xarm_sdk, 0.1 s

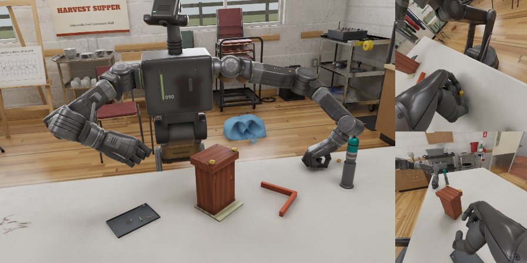R 490 -156 231, -56 32 -76, 50 86 0, 15, tips 17 26 106, 17 69 107, 6 43 74, -10 40 66, -22 39 59. L 310 512 -6, -1 1 -100, 34 94 1, 6, tips 18 -32 105, 18 -63 106, 6 -43 70, -10 -40 62, -21 -39 55. Base. Camera 1331 -71 654, -91 10 -40, 13 99 -5
right.set_servo_cartesian([490.1, -156.4, 231.2, -179.8, -40.2, 149.7])
right.set_gripper_position(136)
right.move_thumb(17.4, 25.5, 105.9)
right.move_index(17.2, 68.7, 107.5)
right.move_middle(6.5, 43.2, 74.0)
right.move_ring(-9.8, 40.1, 66.0)
right.move_little(-21.5, 39.2, 59.2)
left.set_servo_cartesian([310.5, 512.4, -5.9, 179.5, -0.5, 160.3])
left.set_gripper_position(51)
left.move_thumb(18.0, -32.4, 104.9)
left.move_index(18.4, -62.8, 105.7)
left.move_middle(6.4, -43.4, 69.8)
left.move_ring(-9.5, -40.1, 61.7)
left.move_little(-20.5, -39.4, 55.3)
base.move(0.0, 0.0, 0.0)

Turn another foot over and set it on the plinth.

right.set_servo_cartesian([490.1, -156.3, 231.2, -179.9, -40.2, 149.8])
right.set_gripper_position(140)
right.move_thumb(17.3, 25.4, 105.9)
right.move_middle(6.5, 43.0, 73.5)
right.move_ring(-9.8, 40.1, 66.1)
right.move_little(-21.3, 39.2, 58.6)
left.set_servo_cartesian([310.6, 511.8, -7.3, 179.5, -0.4, 160.4])
left.set_gripper_position(30)
left.move_thumb(17.8, -34.2, 104.7)
left.move_index(18.6, -61.5, 105.6)
left.move_middle(6.4, -43.4, 66.8)
left.move_ring(-9.5, -40.1, 58.7)
left.move_little(-20.0, -40.0, 54.0)
base.move(0.0, -0.2, 0.0)
